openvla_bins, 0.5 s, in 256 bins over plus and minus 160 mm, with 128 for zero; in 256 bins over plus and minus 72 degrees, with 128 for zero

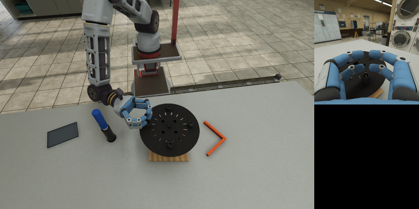R -32 54 528, 84 44 -32, -54 67 -51, 10, tips 18 -13 130, 18 13 131, -18 13 130, -18 -13 131. Base. Camera 672, -3 -62 -78

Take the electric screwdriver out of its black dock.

128 127 126 128 128 128 47 128 119 135 128 138 135 128 137 135 128 119 135 128 128 128
